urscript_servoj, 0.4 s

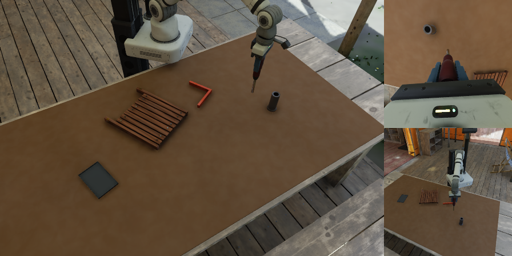R joints 30 33 81 0 66 -12, 583 -298 1043, 0 0 -100, -30 -95 0, 34. Torso joints 495. Base. Camera 570 -1311 1849, -16 60 -78, 96 27 1
servoj([0.5191, 0.5695, 1.4166, 0.0007, 1.1514, -0.2147])
rq_move(175)
set_torso([0.495])
set_base([0.000, 0.000, 0.0000])

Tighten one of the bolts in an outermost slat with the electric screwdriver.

servoj([0.6517, 0.4492, 1.6174, -0.0034, 1.0744, -0.3455])
rq_move(255)
set_base([0.000, 0.000, -0.0004])
